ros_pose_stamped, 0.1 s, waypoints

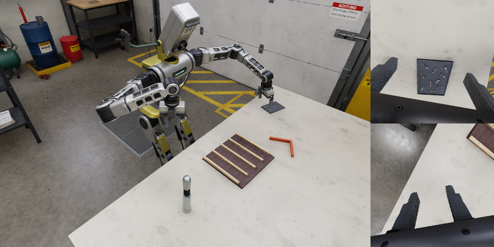R 328 -291 308, 0 0 -100, 76 65 0, 44. L 460 494 100, 7 21 -98, -88 47 4, 110. Base. Camera 929 -897 1011, -51 59 -63, 76 65 0
right_pose: {position: {x: 0.3282, y: -0.2909, z: 0.3078}, orientation: {x: -0.421, y: -0.907, z: 0.000, w: 0.002}}
right_gripper: {position: 0.0444}
left_pose: {position: {x: 0.4604, y: 0.4940, z: 0.1004}, orientation: {x: -0.510, y: 0.853, z: 0.072, w: 0.083}}
left_gripper: {position: 0.1100}
base: {forward: 0.0000, left: 0.0000, turn_left: 0.000}

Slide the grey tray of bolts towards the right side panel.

right_pose: {position: {x: 0.3284, y: -0.2908, z: 0.3079}, orientation: {x: -0.421, y: -0.907, z: 0.000, w: 0.002}}
left_pose: {position: {x: 0.4596, y: 0.5331, z: 0.1004}, orientation: {x: -0.551, y: 0.826, z: 0.072, w: 0.095}}
base: {forward: 0.0000, left: 0.0000, turn_left: 0.001}
